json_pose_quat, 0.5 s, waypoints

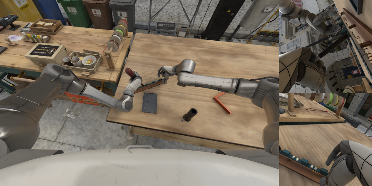R 641 -156 37, -10 24 -97, 92 40 1, 21, tips 15 25 122, 17 77 123, 7 47 80, -11 43 71. L 626 47 122, 94 32 -5, -32 88 -34, 0, tips 24 -69 112, 22 -45 68, 6 -43 69, -11 -40 63. Base. Head 0 58. Camera 125 -1 683, 53 0 -85, 0 -100 0
{"right": {"position": [0.641, -0.156, 0.037], "rotation": [0.107, -0.544, -0.829, -0.074], "gripper": 0.021, "thumb": [0.015, 0.025, 0.122], "index": [0.017, 0.077, 0.123], "middle": [0.007, 0.047, 0.080], "ring": [-0.011, 0.043, 0.071]}, "left": {"position": [0.626, 0.047, 0.122], "rotation": [0.688, -0.242, 0.685, -0.007], "gripper": 0.000, "thumb": [0.024, -0.069, 0.112], "index": [0.022, -0.045, 0.068], "middle": [0.006, -0.043, 0.069], "ring": [-0.011, -0.040, 0.063]}, "base": [0.000, 0.000, 0.000], "head": [0.000, 1.013]}

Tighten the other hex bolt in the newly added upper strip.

{"right": {"gripper": 0.020, "index": [0.017, 0.076, 0.123]}, "left": {"position": [0.625, 0.049, 0.131], "rotation": [0.686, -0.241, 0.686, -0.006], "thumb": [0.024, -0.071, 0.111], "index": [0.022, -0.045, 0.067], "middle": [0.006, -0.049, 0.067], "ring": [-0.011, -0.042, 0.060]}}
